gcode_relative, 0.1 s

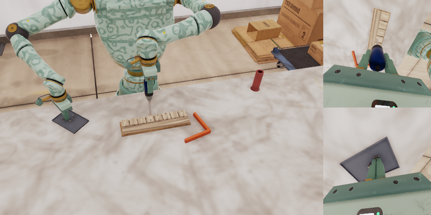R 369 -396 776, -1 1 -100, -88 -48 0, 2. L 486 -17 986, 0 0 -100, -100 -1 0, 37. Base. Camera 1365 -165 1711, -71 16 -69, 22 98 0

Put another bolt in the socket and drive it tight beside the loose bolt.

T1 G91 G1 X-0.4 Y0.0 Z4.1 A0.0 B0.0 C0.0 S0.0
T2 G91 G1 X-4.2 Y-2.4 Z4.0 A0.0 B0.0 C0.0 S27.0
